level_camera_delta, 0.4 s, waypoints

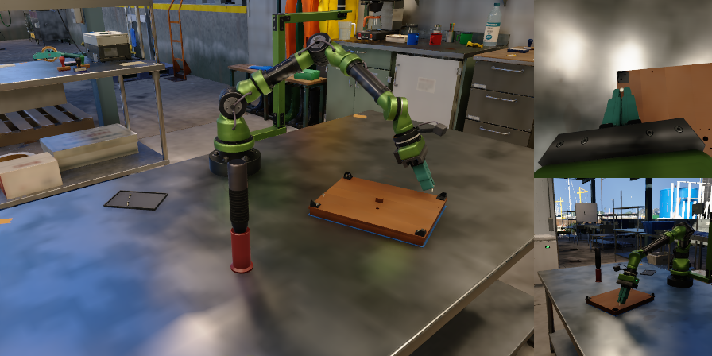R 418 476 1021, 42 88 -22, -46 0 -89, 6. Camera 534, -1 40 91, 100 2 0

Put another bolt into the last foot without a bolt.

R508503496500500500494
